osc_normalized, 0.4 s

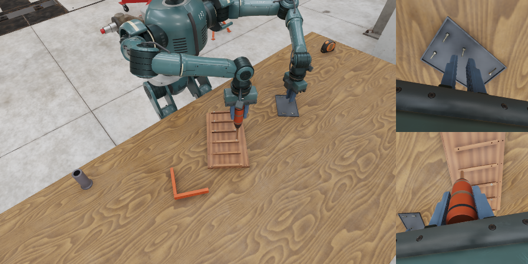R 486 -64 181, 0 0 -100, -57 -82 0, 36. L 477 300 40, -1 0 -100, 95 -32 0, 17. Base. Camera 920 -545 851, -54 36 -76, 62 78 -7

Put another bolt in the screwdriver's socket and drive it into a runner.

[0.005, 0.002, -0.020, 0.000, 0.000, 0.000, 1.00, 0.000, 0.000, 0.000, 0.000, 0.000, 0.000, 0.70, 0.000, 0.000, 0.000]
